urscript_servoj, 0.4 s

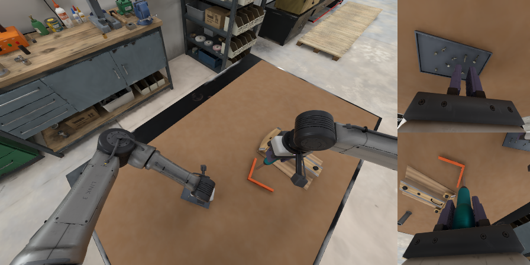R joints 94 64 -94 131 91 -89 67, 388 -268 305, 0 0 -100, -1 100 0, 34. L joints 74 8 -121 113 60 -68 -78, 293 -17 45, 0 0 -100, -23 -97 0, 14. Torso joints 375. Base. Head 0 60. Camera 227 0 747, 50 0 -87, 0 -100 0
servoj([1.6394, 1.1125, -1.6322, 2.2858, 1.5928, -1.5518, 1.1694]) # right
rq_move(162) # right
servoj([1.2913, 0.1481, -2.1056, 1.9796, 1.0555, -1.1862, -1.3604]) # left
rq_move(217) # left
set_torso([0.375])
set_base([0.000, 0.000, 0.0000])
set_head([0.0013, 1.0458])

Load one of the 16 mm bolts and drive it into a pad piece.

servoj([1.6408, 1.1128, -1.6310, 2.2850, 1.5948, -1.5530, 1.1682]) # right
rq_move(255) # right
servoj([1.2800, 0.1448, -2.1149, 1.9629, 1.0450, -1.1755, -1.3739]) # left
set_base([0.000, 0.000, -0.0001])
